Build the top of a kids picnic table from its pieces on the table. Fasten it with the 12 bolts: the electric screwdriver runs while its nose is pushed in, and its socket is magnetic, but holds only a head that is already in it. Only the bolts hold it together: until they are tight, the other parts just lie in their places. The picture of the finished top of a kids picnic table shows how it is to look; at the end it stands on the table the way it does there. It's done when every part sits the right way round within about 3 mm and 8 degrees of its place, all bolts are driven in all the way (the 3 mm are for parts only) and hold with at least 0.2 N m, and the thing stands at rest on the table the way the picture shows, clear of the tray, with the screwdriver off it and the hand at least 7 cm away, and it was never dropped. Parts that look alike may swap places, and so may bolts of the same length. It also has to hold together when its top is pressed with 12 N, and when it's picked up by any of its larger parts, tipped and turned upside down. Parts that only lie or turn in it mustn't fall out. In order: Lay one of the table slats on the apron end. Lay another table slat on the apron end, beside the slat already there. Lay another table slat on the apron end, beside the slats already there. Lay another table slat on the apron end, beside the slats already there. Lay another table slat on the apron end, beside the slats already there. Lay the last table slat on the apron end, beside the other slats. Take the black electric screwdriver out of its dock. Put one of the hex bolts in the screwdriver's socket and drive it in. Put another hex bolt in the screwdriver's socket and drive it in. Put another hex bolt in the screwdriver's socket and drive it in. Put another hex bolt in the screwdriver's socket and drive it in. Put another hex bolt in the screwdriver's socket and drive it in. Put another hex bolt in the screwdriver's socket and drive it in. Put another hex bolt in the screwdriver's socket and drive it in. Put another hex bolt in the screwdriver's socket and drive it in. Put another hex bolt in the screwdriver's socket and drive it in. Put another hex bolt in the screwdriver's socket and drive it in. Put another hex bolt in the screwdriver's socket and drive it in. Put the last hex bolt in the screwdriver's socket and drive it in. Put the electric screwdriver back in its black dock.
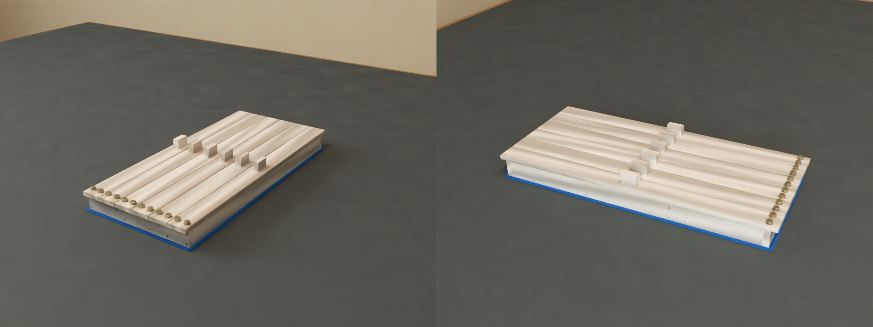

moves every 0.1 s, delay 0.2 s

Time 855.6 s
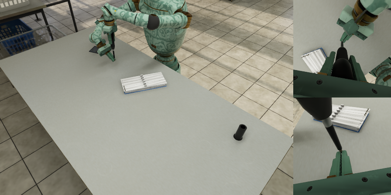C545 R438724572563561451439499421002e414686670 L439685573503600498534501594034e508642557

L501501500
L501501500
hold
L501500501
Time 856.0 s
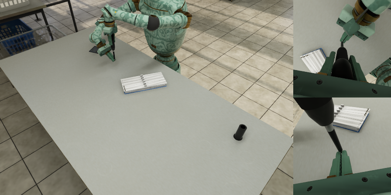C545 R438724572563561451439499421002e414686671 L439687573503600498534501594034e508643556

L501500501
L500501501
hold
hold
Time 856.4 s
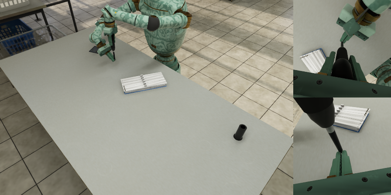C545 R438724572563561451439499421002e414686671 L439687573503600498534501594034e508643556

hold
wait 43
R501499500500500500515
R501499500500500500507
hold
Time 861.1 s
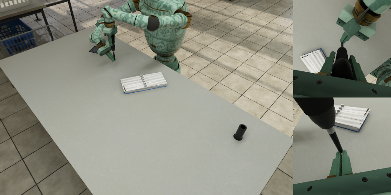C545 R438724572563561451439499421002e414686670 L439688573503600498534501594034e508643556

hold
R500499501
R498497503 L501497500
R496496505 L501495499
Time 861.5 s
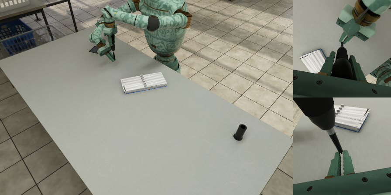C545 R438724572563561451439499421008e414686670 L438688573503600498534501594034e508643556

R493495507501503501500 L503493495
R490495511503508503500 L505494489
R487497516506515505500 L508497480
R486501520509522507500 L511501472
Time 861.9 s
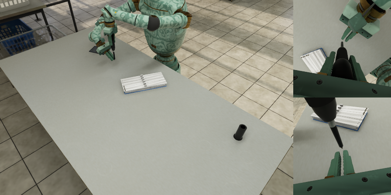C545 R435722575559563449435500424008e412685675 L439686570503600498534501594034e509643555

R485504523511528508500 L515505464
R486505525512532508500 L517508459
R486506527513534506500 L517509456
R487506528514534505500 L516508456
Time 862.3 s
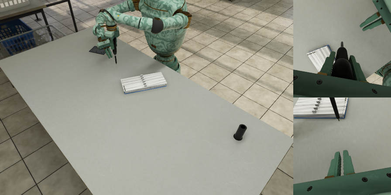C545 R429724583534574443414501450008e409681685 L444688558503600498534501594034e514644550

R487506528515533503500 L517508457
R488506527515532501500 L517508459
R488506528516532499500 L516508461
R489506530516533497500 L515508463
